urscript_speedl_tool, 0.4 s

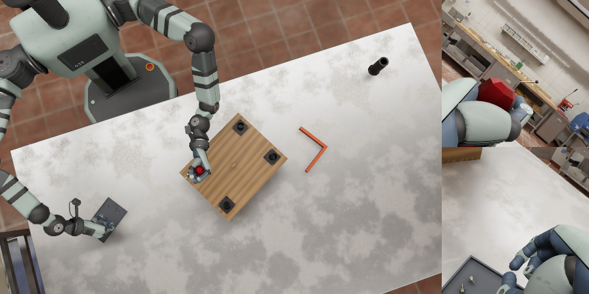R -422 1361 -66, 25 91 34, 80 0 -60, 0, tips 15 31 91, 15 48 92, 5 36 62, -8 34 56. L -101 1128 58, -60 -9 -80, -80 7 59, 0, tips 31 -55 86, 16 -29 61, 5 -28 60, -7 -25 56. Base. Camera 1418, 0 99 15, 100 0 0

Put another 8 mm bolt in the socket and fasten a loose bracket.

speedl(in_tool([-0.124, -0.049, -0.005, 0.08, 0.16, -0.06]), a=5) # right
rq_move(255) # right
set_thumb([0.000, 0.000, 0.000]) # right
set_index([0.000, 0.000, 0.000]) # right
set_middle([0.000, 0.000, 0.000]) # right
set_ring([0.000, 0.000, 0.000]) # right
speedl(in_tool([0.000, 0.000, 0.001, 0.00, 0.00, 0.00]), a=5) # left
rq_move(255) # left
set_thumb([0.000, 0.000, 0.000]) # left
set_index([0.000, 0.000, 0.000]) # left
set_middle([0.000, 0.000, 0.000]) # left
set_ring([0.000, 0.000, 0.000]) # left
set_base([0.000, 0.000, 0.000])
